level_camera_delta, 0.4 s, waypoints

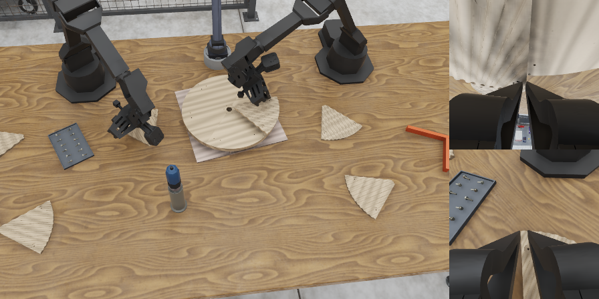R -314 944 712, -55 76 33, 51 0 86, 9. L 162 912 803, 64 76 14, -22 1 98, 3. Camera 1744, 2 84 55, 100 -2 0

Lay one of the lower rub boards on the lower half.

R500500500500500500500 L498501500499501500497
